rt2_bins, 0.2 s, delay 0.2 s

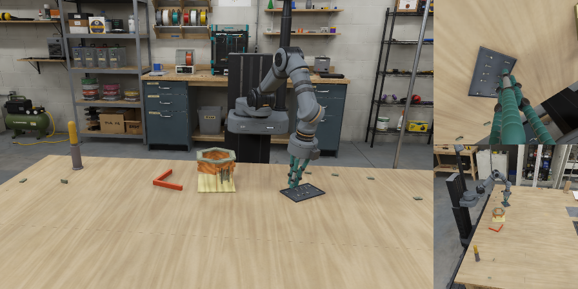R 515 180 36, -14 -11 -98, 16 -98 9, 13. Base. Camera 1677 -6 595, -94 -9 -33, -10 100 0

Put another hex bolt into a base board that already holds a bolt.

0 126 130 124 128 128 129 229 128 128 128
